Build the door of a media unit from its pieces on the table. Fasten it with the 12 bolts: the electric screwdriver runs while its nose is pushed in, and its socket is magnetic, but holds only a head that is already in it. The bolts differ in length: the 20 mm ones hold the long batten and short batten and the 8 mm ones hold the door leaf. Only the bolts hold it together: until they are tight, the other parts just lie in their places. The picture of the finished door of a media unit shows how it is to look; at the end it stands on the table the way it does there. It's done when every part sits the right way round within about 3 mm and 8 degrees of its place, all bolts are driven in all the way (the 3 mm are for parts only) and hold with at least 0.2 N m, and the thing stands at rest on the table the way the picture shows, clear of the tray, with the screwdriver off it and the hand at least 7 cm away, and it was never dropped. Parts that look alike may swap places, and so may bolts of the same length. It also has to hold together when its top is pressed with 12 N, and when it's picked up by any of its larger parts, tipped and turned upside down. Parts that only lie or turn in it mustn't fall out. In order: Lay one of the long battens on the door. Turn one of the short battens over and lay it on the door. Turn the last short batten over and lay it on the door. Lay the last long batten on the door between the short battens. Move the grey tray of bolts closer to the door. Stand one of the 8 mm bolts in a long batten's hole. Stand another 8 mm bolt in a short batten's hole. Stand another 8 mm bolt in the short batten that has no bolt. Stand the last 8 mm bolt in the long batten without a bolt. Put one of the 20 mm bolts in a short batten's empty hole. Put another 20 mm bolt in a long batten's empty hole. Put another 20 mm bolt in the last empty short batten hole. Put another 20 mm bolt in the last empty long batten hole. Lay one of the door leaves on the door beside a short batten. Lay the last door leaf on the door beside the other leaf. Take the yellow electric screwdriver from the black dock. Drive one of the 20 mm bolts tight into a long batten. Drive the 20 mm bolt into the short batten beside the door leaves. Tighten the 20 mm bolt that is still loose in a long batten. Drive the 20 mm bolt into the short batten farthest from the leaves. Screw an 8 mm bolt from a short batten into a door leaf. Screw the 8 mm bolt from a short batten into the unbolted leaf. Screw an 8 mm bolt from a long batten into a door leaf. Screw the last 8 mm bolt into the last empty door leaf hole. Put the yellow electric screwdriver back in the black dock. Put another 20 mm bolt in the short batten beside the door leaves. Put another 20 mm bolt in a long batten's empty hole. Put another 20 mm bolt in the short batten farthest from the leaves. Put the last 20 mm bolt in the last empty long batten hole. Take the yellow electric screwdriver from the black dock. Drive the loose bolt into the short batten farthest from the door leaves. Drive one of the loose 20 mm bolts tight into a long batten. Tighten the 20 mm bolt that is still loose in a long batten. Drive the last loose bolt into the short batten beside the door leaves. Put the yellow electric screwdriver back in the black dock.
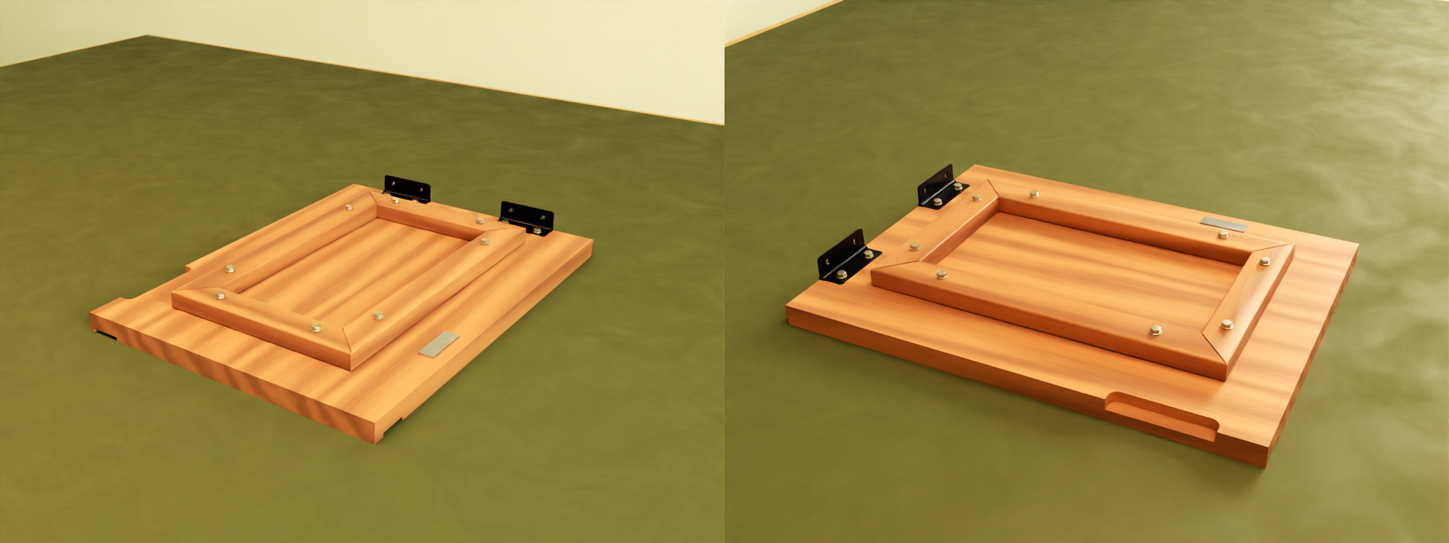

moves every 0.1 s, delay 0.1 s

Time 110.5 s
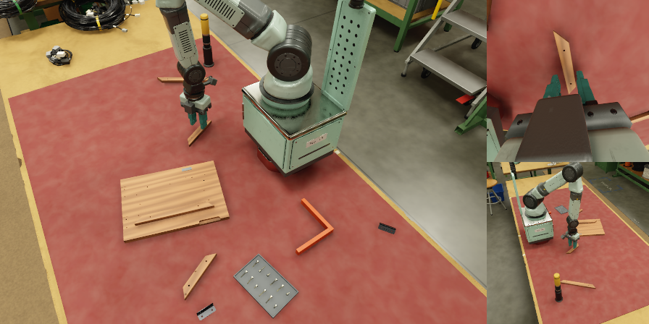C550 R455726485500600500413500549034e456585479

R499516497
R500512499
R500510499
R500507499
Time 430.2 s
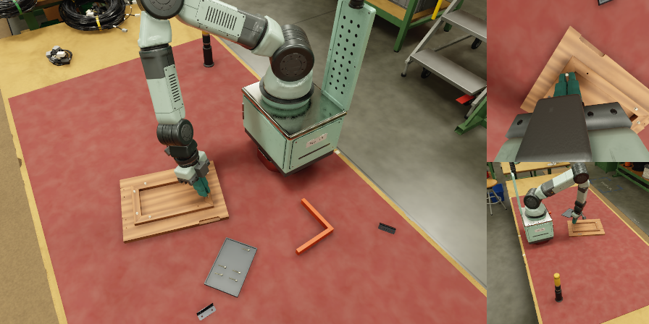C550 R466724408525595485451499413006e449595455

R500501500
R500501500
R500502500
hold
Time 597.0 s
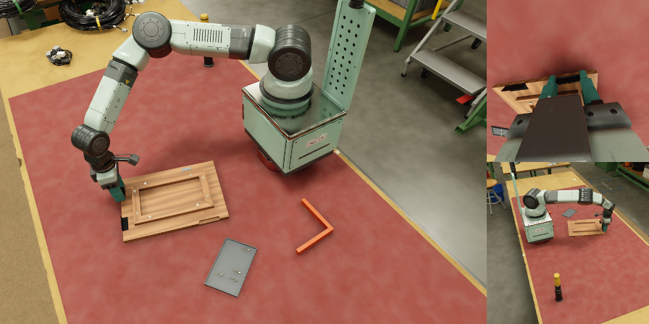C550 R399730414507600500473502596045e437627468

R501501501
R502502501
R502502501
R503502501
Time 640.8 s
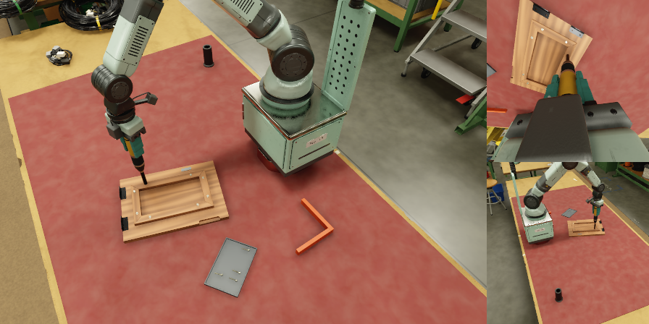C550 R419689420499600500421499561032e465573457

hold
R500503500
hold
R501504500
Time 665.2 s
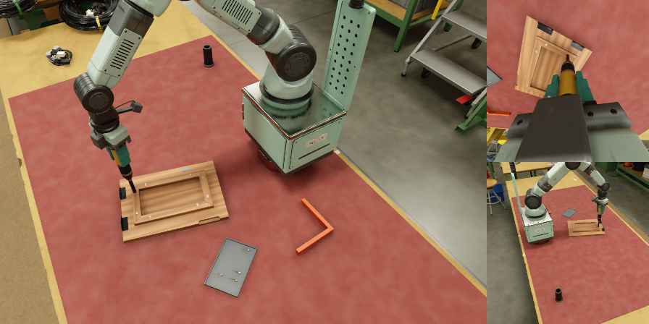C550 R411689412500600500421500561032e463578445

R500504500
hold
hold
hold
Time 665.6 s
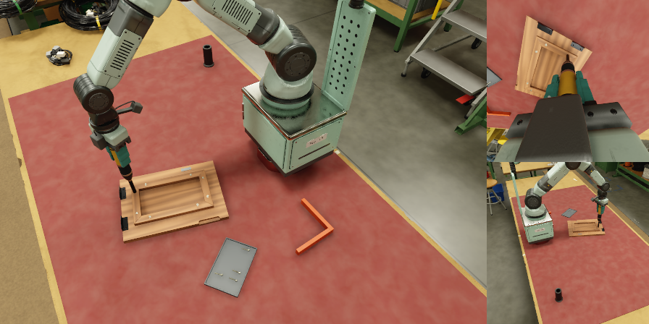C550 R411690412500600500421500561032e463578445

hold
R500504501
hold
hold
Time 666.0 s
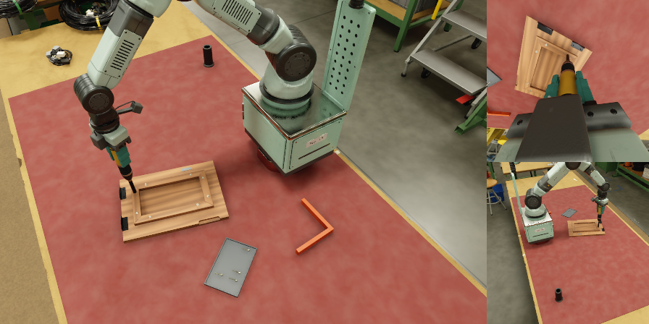C550 R411690412500600500421500561032e463578445

hold
hold
hold
R500504500
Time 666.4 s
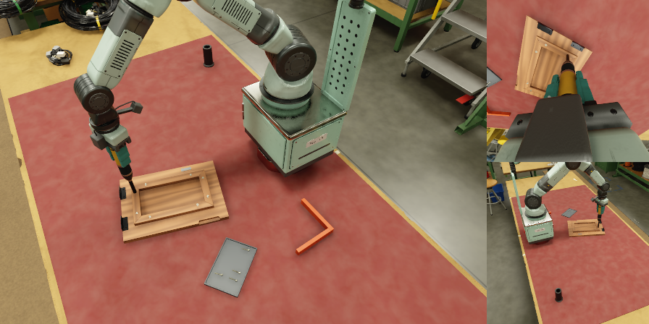C550 R411690412500600500421500561032e463578445

hold
hold
hold
R500504501
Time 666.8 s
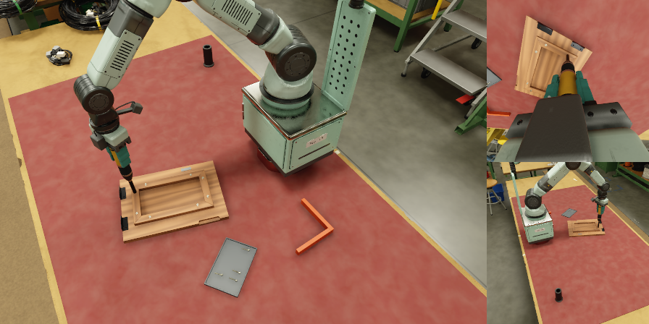C550 R411690412500600500421500561032e463578445

hold
hold
hold
hold
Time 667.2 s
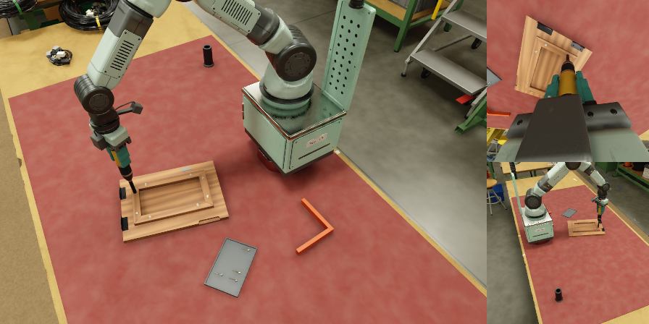C550 R411690412500600500421500561032e463578445

hold
hold
R500504501
hold
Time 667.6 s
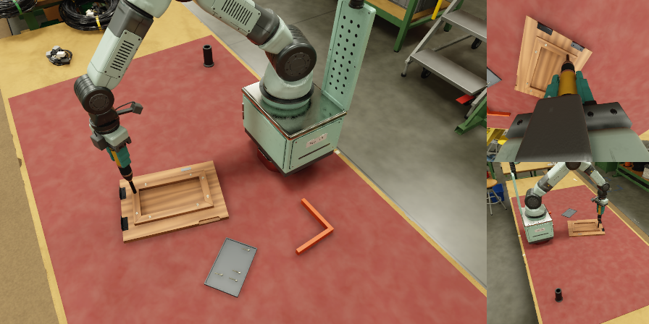C550 R411690412500600500421500561032e463578445

hold
hold
R500504501
hold
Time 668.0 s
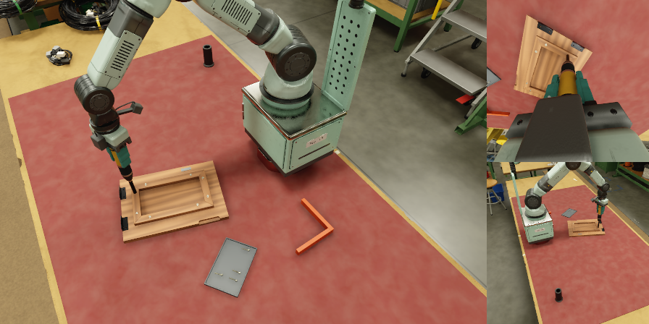C550 R411690412500600500420500561032e463578445

hold
hold
hold
R500504500
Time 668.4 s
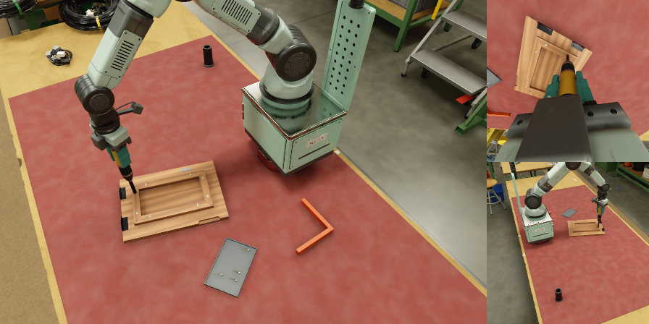C550 R411690412500600500421500561032e463578445

hold
hold
hold
hold
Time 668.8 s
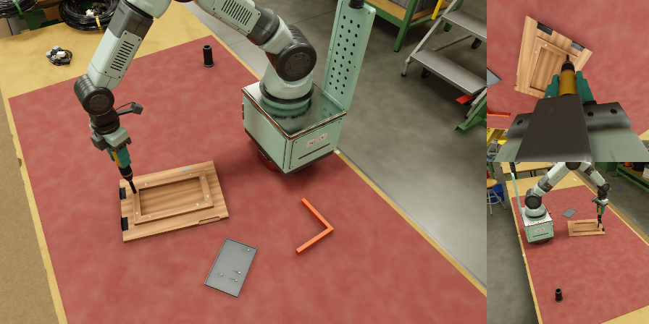C550 R411690412500600500421500561032e463578445

hold
hold
hold
hold
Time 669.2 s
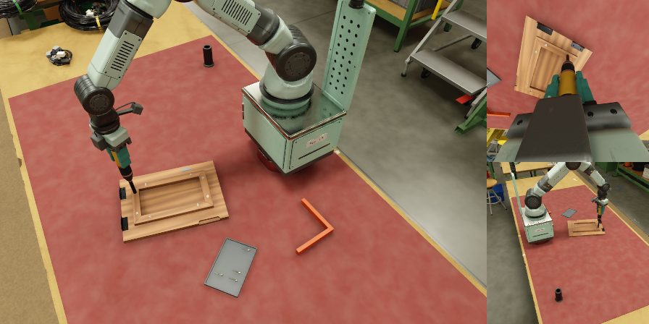C550 R411690412500600500421500561032e463578445

hold
Re503500490
hold
hold
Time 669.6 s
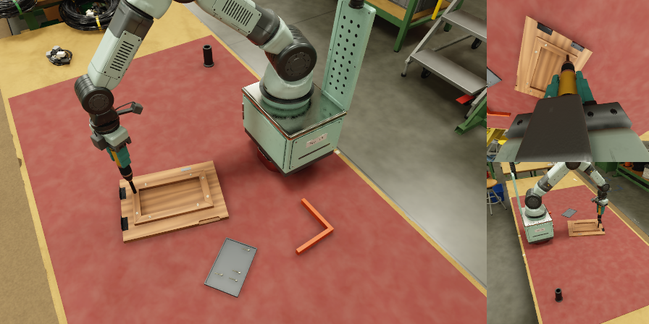C550 R411690412500600499421501561032e464578444

hold
hold
hold
hold
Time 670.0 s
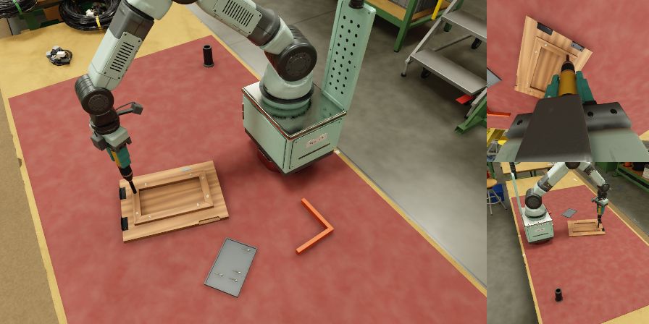C550 R411690412500600500421500561032e464578443

hold
hold
hold
hold
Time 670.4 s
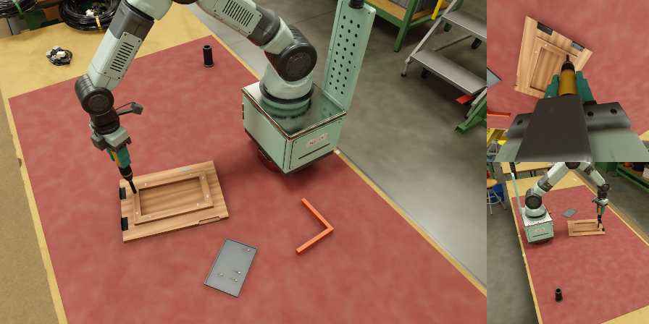C550 R411690412500600500421500561032e464578443

hold
hold
hold
hold
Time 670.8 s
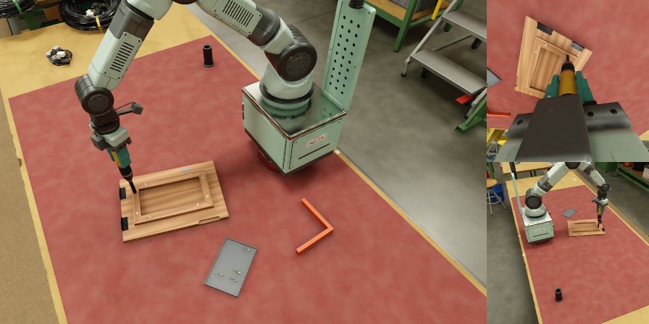C550 R411690412500600500421500561032e464578443

hold
hold
hold
hold
hold
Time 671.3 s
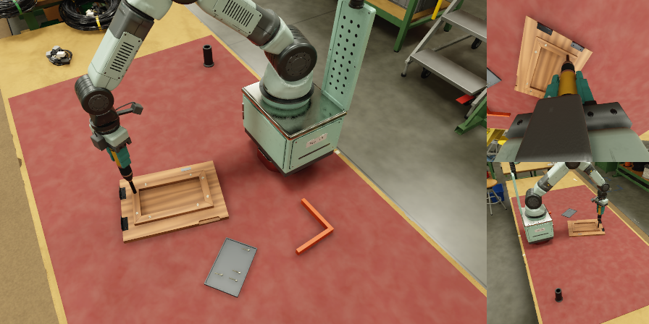C550 R411690412500600500421500561032e464578443

hold
hold
hold
hold
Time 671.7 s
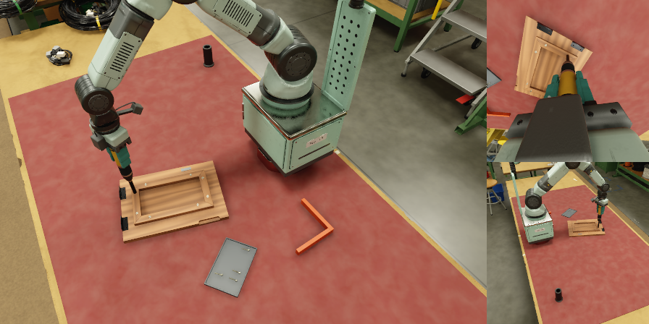C550 R411690412500600500421500561032e464578443

hold
hold
hold
hold
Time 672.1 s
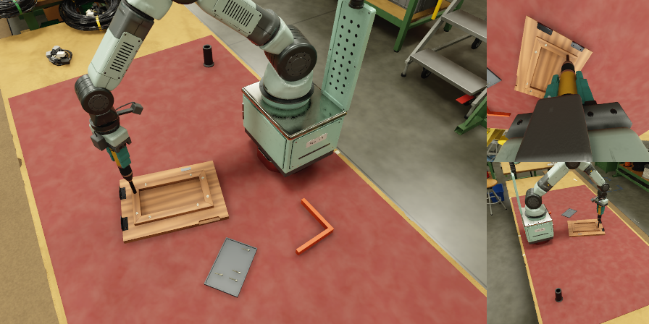C550 R411691412500600500421500561032e464578443

hold
hold
hold
hold
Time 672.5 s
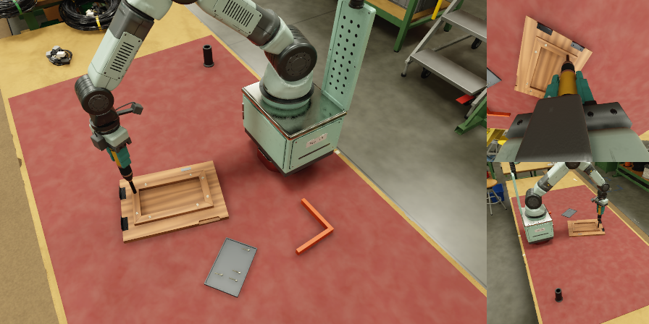C550 R411691412500600500421500561032e464578443

hold
hold
hold
hold
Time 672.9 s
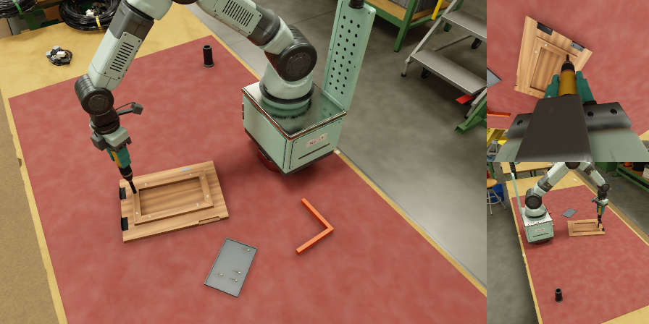C550 R411691412500600500421500561032e464578443

hold
hold
hold
hold
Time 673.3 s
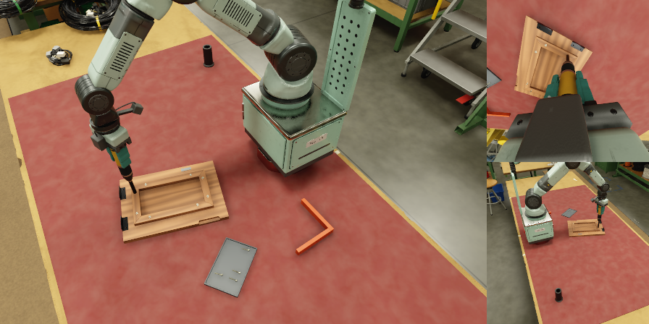C550 R411691412500600500421500561032e464578443

hold
hold
hold
hold
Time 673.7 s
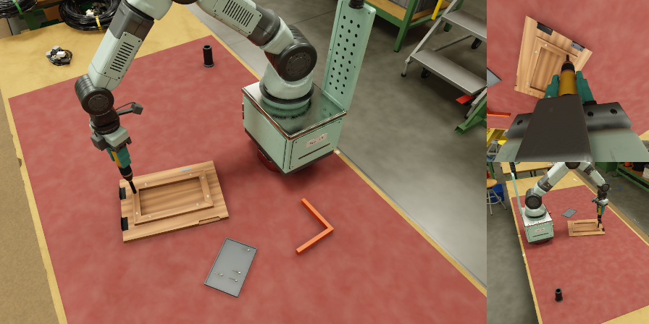C550 R411691412500600500421500561032e464578443

hold
hold
R500503501
R500498500500497501500
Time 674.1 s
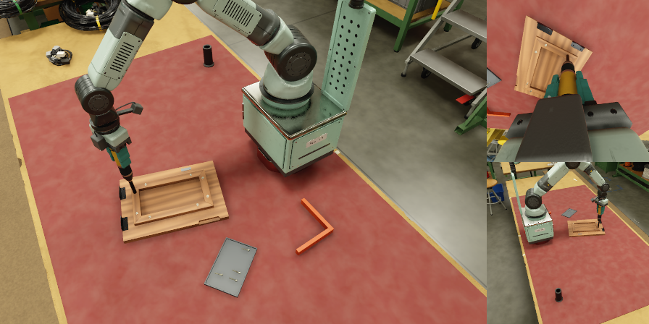C550 R411691412500600500421500561032e464578443

R500492500500495501500
R499486499501497501500
R500481499501501500500
R510483496500503500500
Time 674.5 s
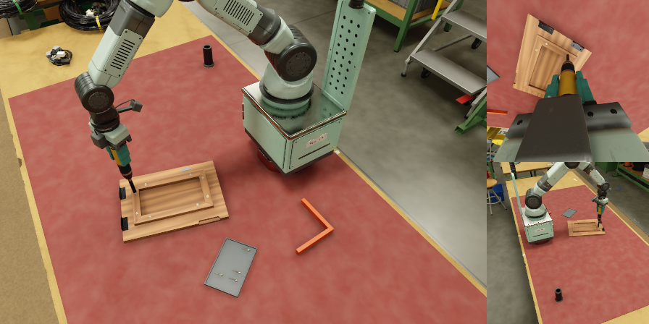C550 R411688412500600500418500558032e465577443

R523489495
R536489491
R544488488
R550489486
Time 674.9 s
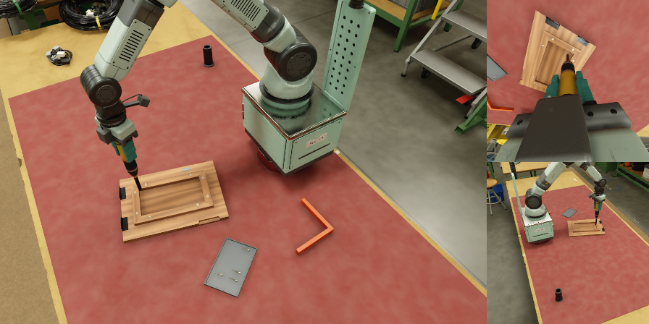C550 R422682410499600500420499560032e475568443

R551493487500501500500
R551499487
R550504486
R546506487
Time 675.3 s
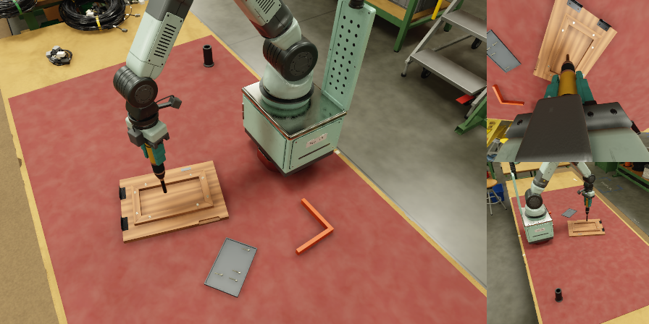C550 R441680405499600500421499561032e485563441

R542506489
R528508493
R514509496
R505507498500501499500
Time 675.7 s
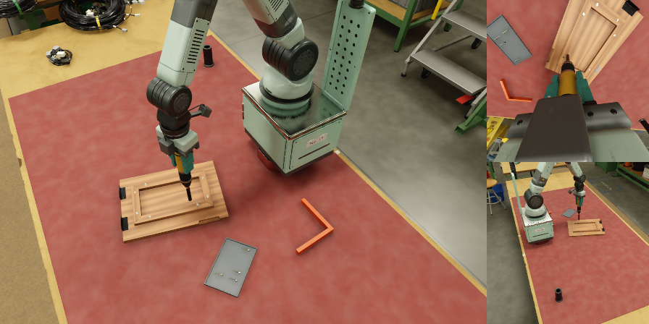C550 R458684400499600500421499561032e491561437

hold
hold
hold
hold
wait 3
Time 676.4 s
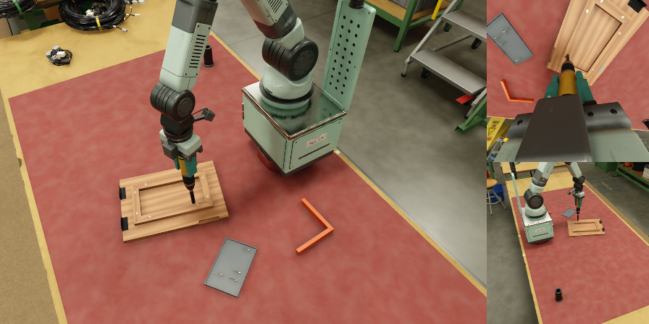C550 R458685400500600500421500561032e490561437

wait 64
R501499500
R505500500
R508501500
R506501500
R503500500
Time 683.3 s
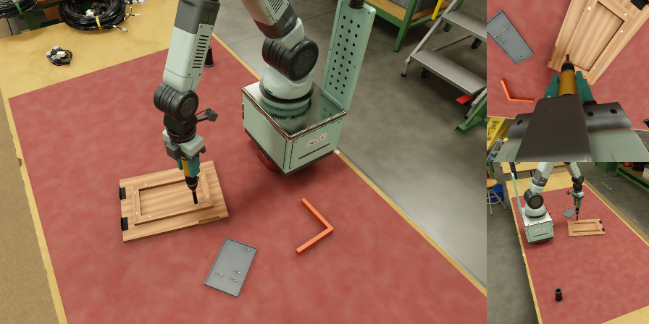C550 R461686400500600500421500561032e491561436

R501500500
R500501500
R500501500
R500501500
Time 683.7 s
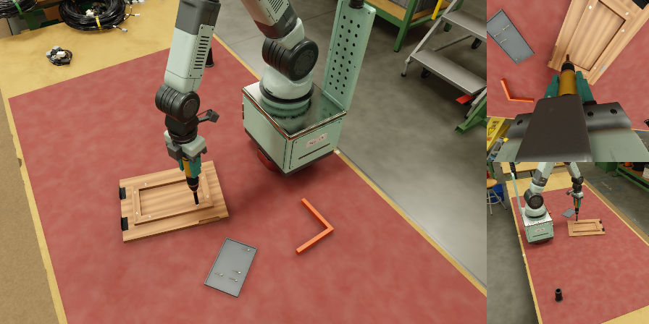C550 R461686400500600500421500561032e491561436

R500501500
R500501500
R500501500
hold
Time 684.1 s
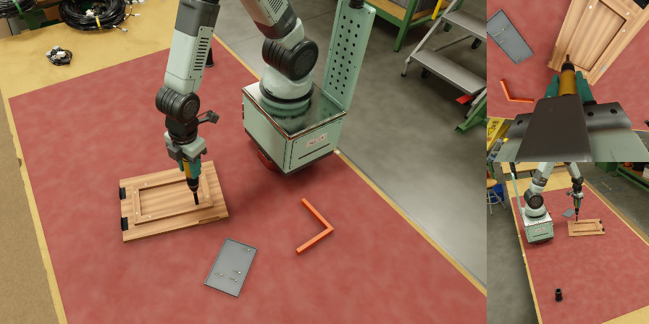C550 R461687400500600500421500561032e491561436

hold
hold
hold
hold
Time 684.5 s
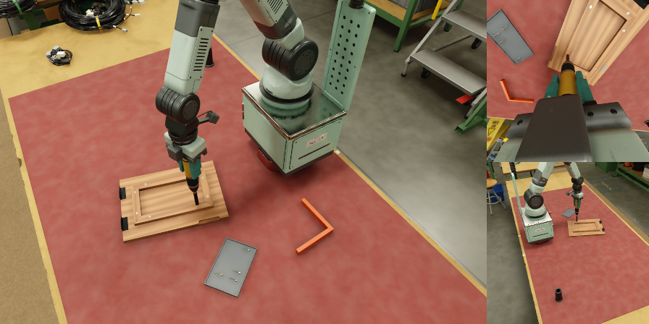C550 R461687400500600500421500561032e490561436

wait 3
R500500500
R500502500
R500503500
R500504500
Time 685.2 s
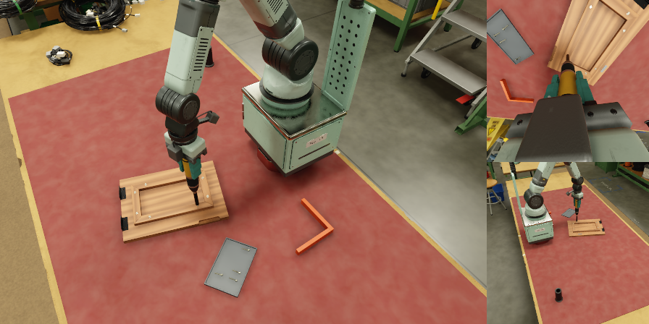C550 R461688400500600500421500561032e490562435

hold
hold
hold
hold
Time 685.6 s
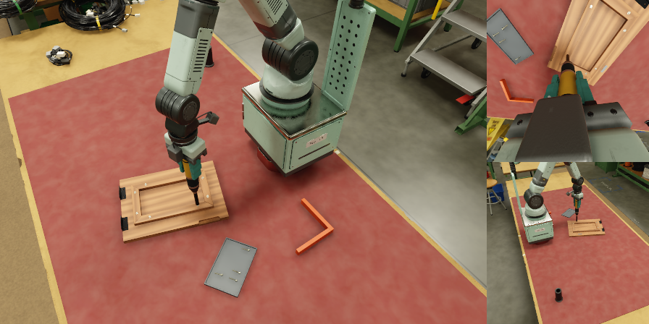C550 R461688399500600500421500561032e490562435

R500503501
hold
hold
R500502500500500501500
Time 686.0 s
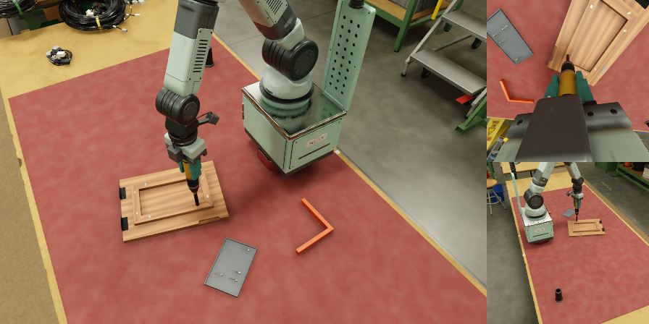C550 R461688400500600500421500561032e490562435

R500503500
hold
hold
hold
